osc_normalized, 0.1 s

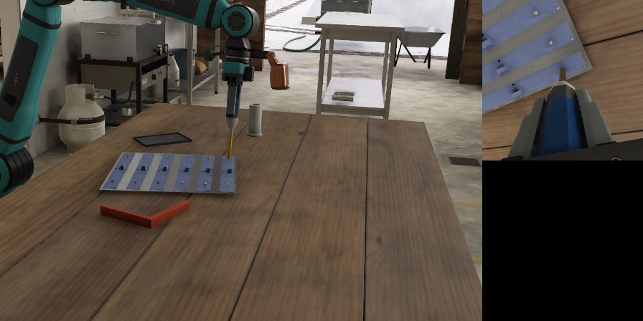R 756 -274 144, -7 -12 -99, 25 96 -13, 31. Base. Camera 712 -1942 502, 4 96 -29, 100 -3 3

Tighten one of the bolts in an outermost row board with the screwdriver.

[-0.009, -0.020, 0.003, 0.045, -0.028, 0.001, 1.00, 0.000, 0.000, 0.000]
